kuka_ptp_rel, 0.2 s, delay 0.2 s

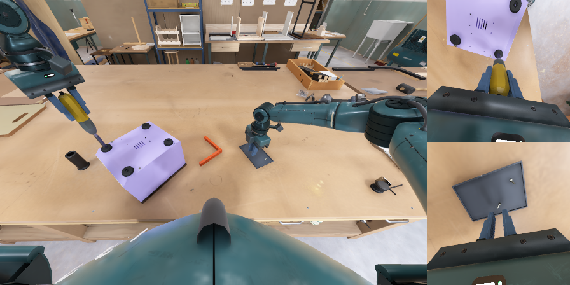R joints 88 28 -113 74 96 -66 -66, 539 -178 44, 0 1 -100, -93 -36 0, 17. L joints 107 66 -89 93 98 -106 -96, 450 386 315, 0 0 -100, -83 56 0, 29. Torso joints 377. Base. Head 0 46. Camera 110 0 546, 69 0 -72, 0 -100 0

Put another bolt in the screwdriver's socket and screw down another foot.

L: PTP_REL {A1 -0.01, A2 -0.21, A3 0.05, A4 -0.03, A5 0.05, A6 -0.01, A7 0.19}
L: GRIP(0.1)
